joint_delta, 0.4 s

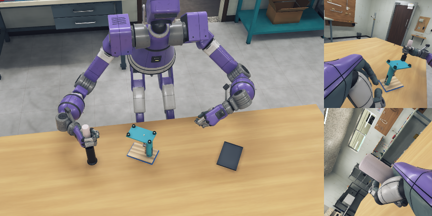R joints 33 37 17 84 123 -61 8, 521 -316 179, 17 98 4, 99 -17 3, 0, tips 35 64 103, 20 37 69, 5 36 68, -9 33 63. L joints 69 44 -26 95 105 -76 2, 490 119 191, -43 -59 -69, -76 65 -9, 2, tips 18 -34 106, 18 -59 108, 6 -43 74, -10 -40 66. Torso joints 378. Base. Camera 1502 -246 1362, -68 13 -72, 17 99 3

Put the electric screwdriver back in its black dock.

R500503500499499499499500t499502499i502509489m500509489r500509492 L500500500500500500500501t500500500i500500500m500500500r500500500 B500500500
